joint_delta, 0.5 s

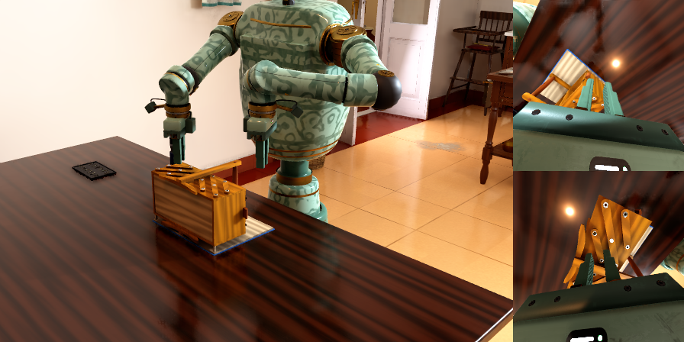R joints 68 -8 -54 60 95 -134 -22, 520 39 212, 0 -1 -100, -82 -58 1, 19. L joints 76 57 -71 108 -139 118 129, 451 290 252, 0 0 -100, 87 50 0, 19. Torso joints 370. Base. Camera 1433 1273 757, -65 -67 -36, -72 70 1

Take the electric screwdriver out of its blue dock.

R499502500505500501501500 L500501500501500500500500 B499433500
